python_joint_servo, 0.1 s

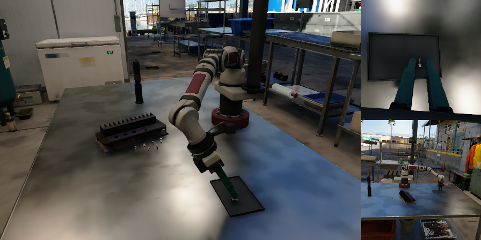R joints -51 76 38 2 94 20, 241 485 41, -48 19 -86, 15 98 13, 17. Camera 518 965 480, -25 -88 -40, -96 29 -2
arm.servo_j([-0.889, 1.325, 0.656, 0.031, 1.638, 0.356])
arm.gripper.move(0.017)

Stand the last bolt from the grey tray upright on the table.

arm.servo_j([-0.889, 1.341, 0.651, 0.045, 1.623, 0.356])
